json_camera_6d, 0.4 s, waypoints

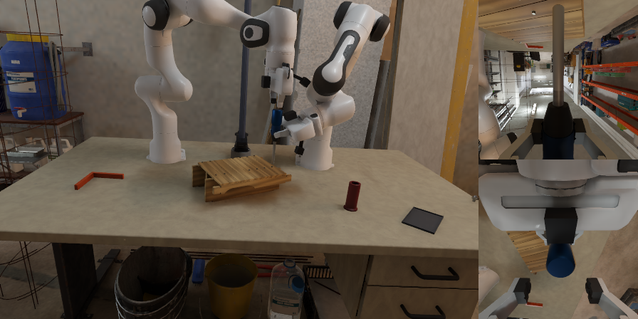R 123 -192 1031, -4 94 33, 17 34 -93, 60. L 125 -92 1065, -94 33 -5, 17 34 -92, 30. Camera 515, 5 -94 -33
{"right": {"position": [0.123, -0.192, 1.031], "rotation": [0.985, -0.015, 0.174, 0.169, 0.336, -0.927], "gripper": 0.060}, "left": {"position": [0.125, -0.092, 1.065], "rotation": [0.287, 0.881, 0.376, 0.173, 0.339, -0.925], "gripper": 0.030}}

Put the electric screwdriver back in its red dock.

{"right": {"position": [0.037, -0.198, 1.027], "rotation": [0.996, 0.025, 0.082, 0.069, 0.337, -0.939], "gripper": 0.053}, "left": {"position": [0.130, -0.092, 1.064], "rotation": [0.287, 0.880, 0.379, 0.182, 0.339, -0.923], "gripper": 0.000}}
